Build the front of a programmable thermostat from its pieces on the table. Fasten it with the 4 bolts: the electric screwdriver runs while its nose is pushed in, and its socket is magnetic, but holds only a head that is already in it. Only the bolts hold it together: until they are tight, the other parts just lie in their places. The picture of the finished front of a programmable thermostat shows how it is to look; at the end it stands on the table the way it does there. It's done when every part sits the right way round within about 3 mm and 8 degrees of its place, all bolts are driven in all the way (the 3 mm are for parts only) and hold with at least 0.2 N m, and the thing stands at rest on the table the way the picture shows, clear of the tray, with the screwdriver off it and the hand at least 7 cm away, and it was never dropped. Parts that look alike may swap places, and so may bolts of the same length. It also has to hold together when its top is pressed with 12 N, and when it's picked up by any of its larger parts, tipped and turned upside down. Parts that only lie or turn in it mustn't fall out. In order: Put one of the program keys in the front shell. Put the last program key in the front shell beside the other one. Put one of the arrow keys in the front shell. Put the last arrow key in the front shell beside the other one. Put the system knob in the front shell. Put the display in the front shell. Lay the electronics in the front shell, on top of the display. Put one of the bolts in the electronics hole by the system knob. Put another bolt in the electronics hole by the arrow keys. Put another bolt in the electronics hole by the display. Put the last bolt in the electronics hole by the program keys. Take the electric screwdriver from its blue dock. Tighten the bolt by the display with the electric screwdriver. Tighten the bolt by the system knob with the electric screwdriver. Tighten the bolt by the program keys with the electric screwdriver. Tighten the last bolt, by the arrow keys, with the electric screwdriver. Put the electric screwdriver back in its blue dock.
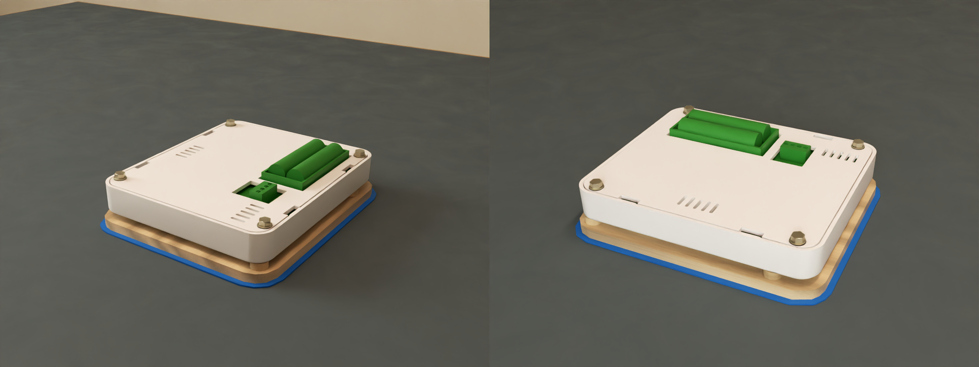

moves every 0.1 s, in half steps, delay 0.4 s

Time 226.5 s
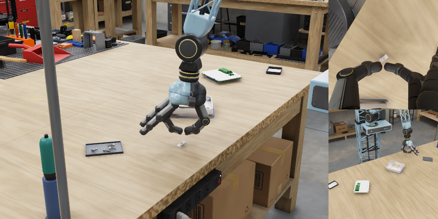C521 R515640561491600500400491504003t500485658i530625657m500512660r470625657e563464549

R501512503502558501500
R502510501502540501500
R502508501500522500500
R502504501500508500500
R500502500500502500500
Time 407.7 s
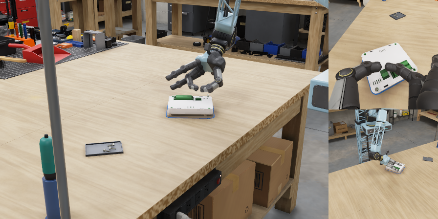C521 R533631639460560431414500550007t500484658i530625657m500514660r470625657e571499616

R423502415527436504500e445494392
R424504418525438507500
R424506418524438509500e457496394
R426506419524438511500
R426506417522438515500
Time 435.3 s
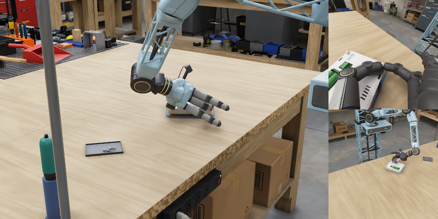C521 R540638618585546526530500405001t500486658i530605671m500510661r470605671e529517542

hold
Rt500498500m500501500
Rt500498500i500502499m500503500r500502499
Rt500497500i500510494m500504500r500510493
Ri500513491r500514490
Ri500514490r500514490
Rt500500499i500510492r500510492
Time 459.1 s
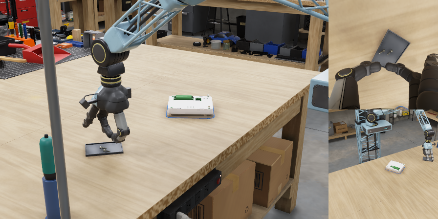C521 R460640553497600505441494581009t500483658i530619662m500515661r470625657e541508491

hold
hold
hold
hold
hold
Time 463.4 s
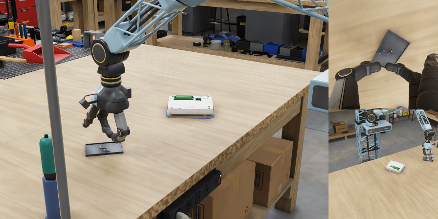C521 R460640553497600505441494581009t500483658i530619662m500515661r470625657e541508491

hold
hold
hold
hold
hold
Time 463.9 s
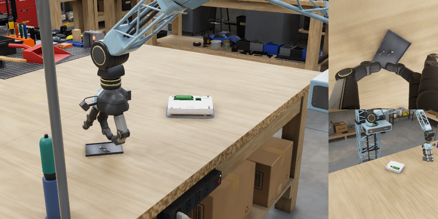C521 R460641553497600505441494581009t500483658i530619662m500515661r470625657e540509491

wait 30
R502498501
R502492501
R500486500
hold
R500498500
R501508503
R501510503
R502508501
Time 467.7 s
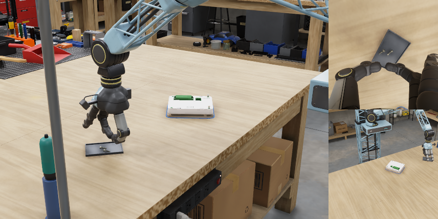C521 R460640552497600505441494581009t500483658i530619662m500515661r470625657e541508491

hold
hold
R500500500
hold
hold
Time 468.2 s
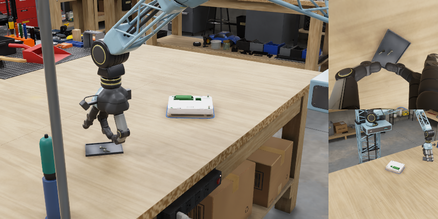C521 R460641553497600505441494581009t500483658i530619662m500515661r470625657e540509491

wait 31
R500494500
R500488500
R500488500
hold
R502504501
R502510501
R502510501
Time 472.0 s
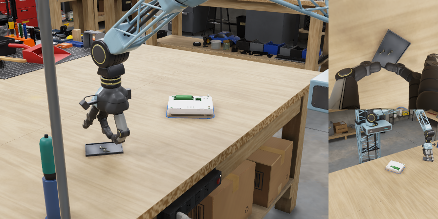C521 R460640552497600505441494581009t500483658i530619662m500515661r470625657e541508491

hold
hold
R500500500
hold
hold
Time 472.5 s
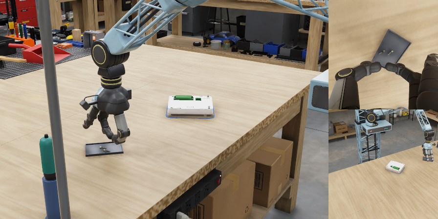C521 R461641553497600505441494581009t500483658i530619662m500515661r470625657e540509491

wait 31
R500496500
R500490500
R500488500e503498495
hold
R499500502
R499508502
R501510503
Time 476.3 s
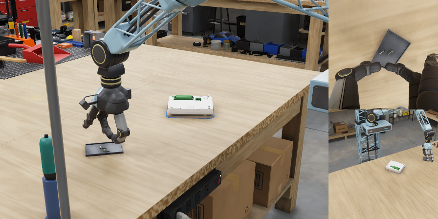C521 R460640552497600505441494581009t500483658i530619662m500515661r470625657e541508491

hold
hold
R500500500
hold
hold
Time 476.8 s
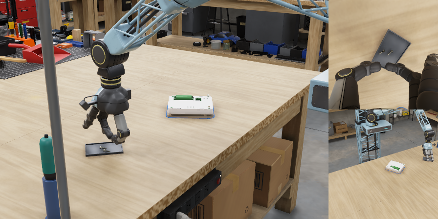C521 R460641553497600505441494581009t500483658i530619662m500515661r470625657e540509491

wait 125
R500496500500502500500i500505496m500499499
R498490499500506500500t500501500
R496484500502514501500i500505496
R490482502502528501500i500504496
R484484501502542501500
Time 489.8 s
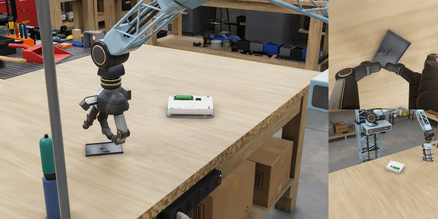C521 R460641553497600505442494581009t500483658i530619662m500515661r470625657e540509491

R479490501504556502500e496538476
R477498502505562503500i500501499
R479512501506558501500
R482518505504548500500
R488520503502532501500
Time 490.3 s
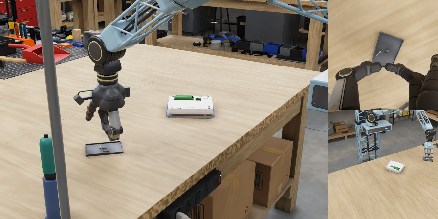C521 R458637553497600507462492592007t500484658i530624657m500515660r470625657e541510489

R493514501502520501500
hold
R500502500
hold
hold
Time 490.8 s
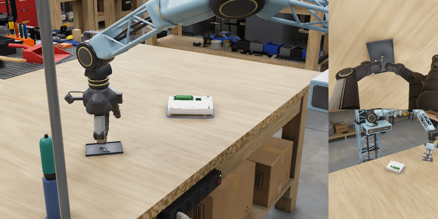C521 R453640553501599511503489599007t500484658i530625657m500515660r470625657e538521485

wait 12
R500502500
R497504501
R496508500
R496510500500502500500e496514498
R497510501
R496508500
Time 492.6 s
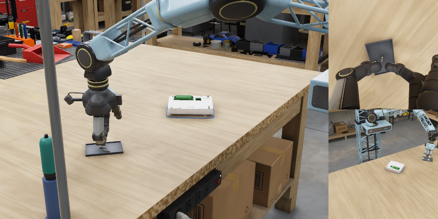C521 R453641553501599512505488599007t500484658i530625657m500515660r470625657e538523485

R496508500
R497510501
R498510499
R496508500500502500500
R496508500
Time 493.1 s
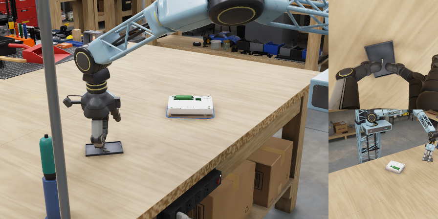C521 R452643553501599512506488599007t500484658i530625657m500515660r470625657e537525485

R496508500
R498508499
R498506499
R500506500
R500504500
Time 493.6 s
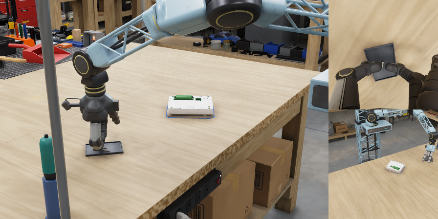C521 R451646553501599512507488599007t500484658i530625657m500515660r470625657e536527486

R500504500
R500506500
R500500500
hold
hold
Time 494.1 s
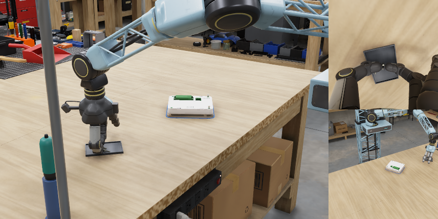C521 R451648553501599512507488599007t500484658i530625657m500515660r470625657e536529487

hold
hold
Rt500499501
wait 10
Rt500503500m500497500
Rt500505500m500495500
R501500503
R501500503t500505500m500495500
Rt500500499i500499501m500498499r500499501
Rt500501498i500494505m500496497r500494505
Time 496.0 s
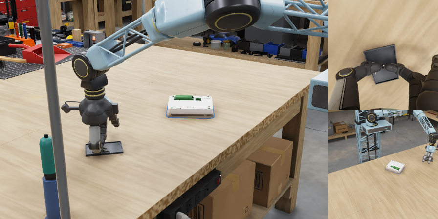C521 R451648553501599512507488599007t500484658i530625657m500514660r470625657e536528487

Ri500493506r500493506
Rt500503498i500492506m500495497r500493506
Ri500492506m500495498r500492506
Ri500492506r500492506
Ri500493505r500493505
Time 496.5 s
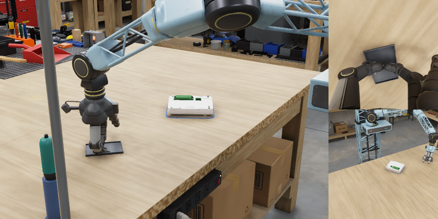C521 R451648553501599512507488599001t500486658i530624658m500511661r470623658e536528487

Ri500493505r500493504
Ri500494504
Rr500496502
Rr500498501
hold
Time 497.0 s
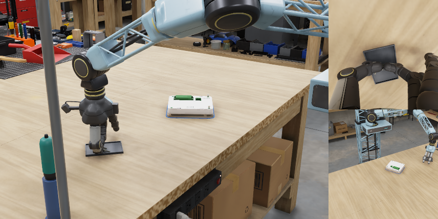C521 R451648553501599512507488599001t500486658i530612667m500511660r470612667e536528487

Rr500499501
Ri500499500
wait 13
Rm500495497
hold
hold
hold
hold
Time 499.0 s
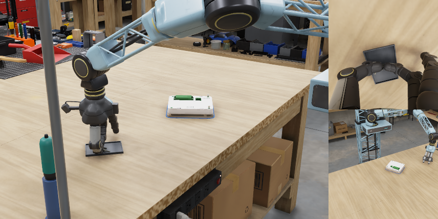C521 R451648553501599512507488599001t500486658i530605671m500511660r470606671e536528487

hold
hold
hold
hold
hold
Rt500503499
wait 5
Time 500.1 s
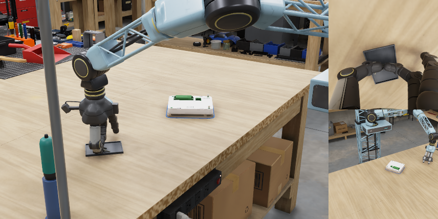C521 R451648553501599512507488599001t500486658i530605671m500511660r470606671e536528487

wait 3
R500498500
R502494501
R505486504500498500500
R513474515499492502500
R524464529499484502500
R537458544500474500500
R548460558501468498500e511442519
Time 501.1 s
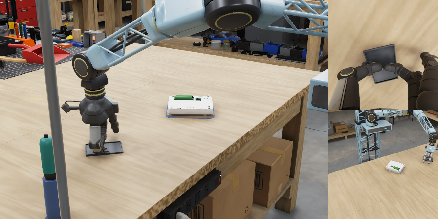C521 R451647553501599512507488599001t500486659i530605671m500511660r470606671e536528487

R558464569501462498500
R565470577501460498500e509434537
R566474580498458499500e509432546
R569480579497458501500
R570484582495458506500e513424577
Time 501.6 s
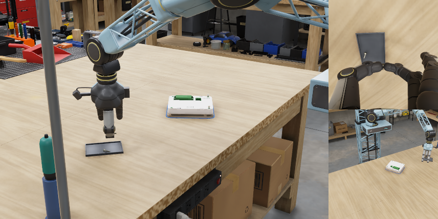C521 R458639562499599512490488599001t500486659i530605671m500511660r470606671e538517489

R568484581492460512500
R559488572488466516500
R549490561483470518500t500503498e519430624
R545492554480472519500e516452616
R540496547477476520500
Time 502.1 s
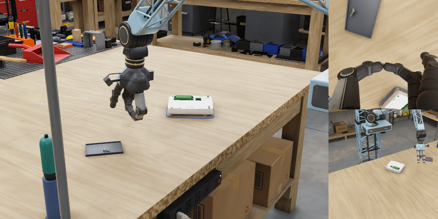C521 R476633583492599507452490587001t500486659i530605671m500511660r470606671e541498503

R535498543475480519500
R531498541475480521500e513486619
R531498541473480520500
R530500540470480521500
R530502540466480521500
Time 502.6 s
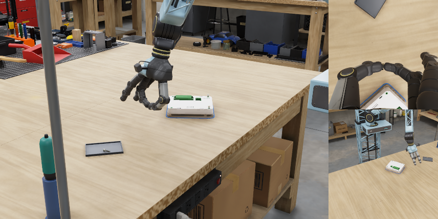C521 R488631596476596488433492574001t500486658i530605671m500511660r470606671e546483532

R531504541463478522500
R531504541463478522500e506554624
R531506543459480521500
R531512541455480521500
R533516542455480521500
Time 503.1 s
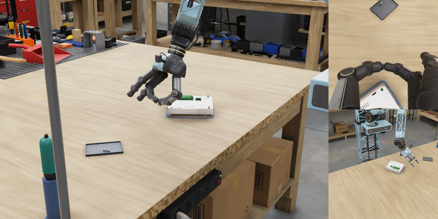C521 R495631606464584460422496562001t500486658i530605671m500511660r470606671e549483562

R529518538458482518500
R521518525467486513500e511586580
R511516514480492506500
R505512504490498502500
hold
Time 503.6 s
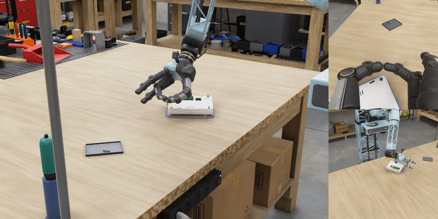C521 R503633615460558429412499548001t500486658i530605671m500511660r470606671e552499593

hold
hold
hold
hold
hold
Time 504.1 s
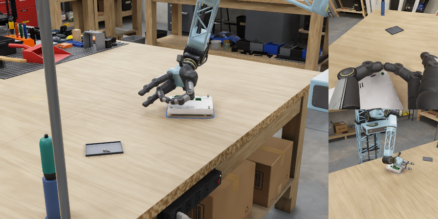C521 R505635618462547421410501544001t500486658i530605671m500511660r470606671e554512605

hold
hold
hold
hold
hold
hold
hold
Rm500495498
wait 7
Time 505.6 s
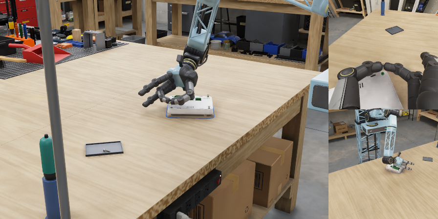C521 R505635618462547421410501544001t500486658i530605671m500511660r470606671e554512605

hold
hold
hold
hold
hold
hold
hold
hold
hold
hold
hold
hold
hold
Rm500495497
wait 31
R502500501
R503502504
R503504508
R502506510
R503504508
R504502506
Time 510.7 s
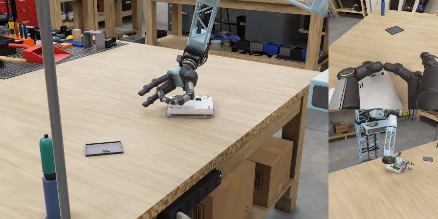C521 R505635618462547421410501544001t500486658i530605671m500511660r470606671e554512605

hold
hold
R500500500
hold
hold
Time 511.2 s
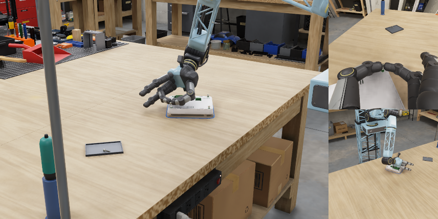C521 R506636619462547420410501544001t500486658i530605671m500511660r470606671e554513606

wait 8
R500500500
R500504500
R500508500
hold
hold
hold
hold
hold
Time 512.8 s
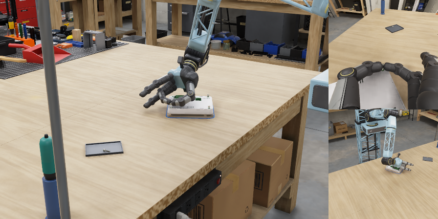C521 R506637620462547420410501544001t500486658i530605671m500511660r470606671e554514607

hold
hold
hold
hold
hold
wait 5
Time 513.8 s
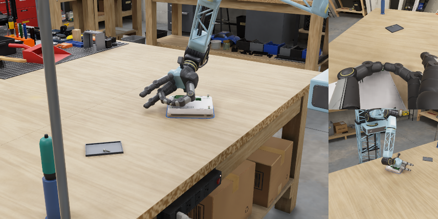C521 R506638620462547421410501544001t500486658i530605671m500511660r470606671e554514607

hold
hold
hold
hold
hold
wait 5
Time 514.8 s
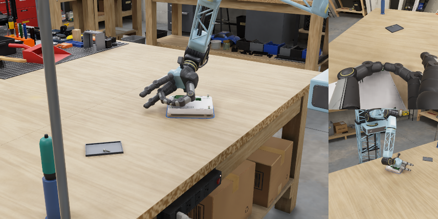C521 R506638620462547421410501544001t500486658i530605671m500511660r470606671e554514607

hold
R502502501
R501502503
R503504504
R503504504
R503504504
R501504503
hold
R500502500
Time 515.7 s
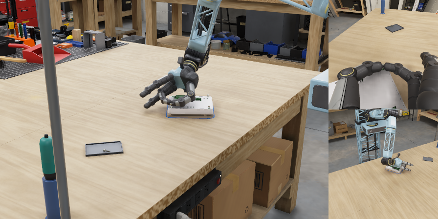C521 R506638620462547421410501544001t500486658i530605671m500511660r470606671e554514607

hold
hold
hold
hold
hold
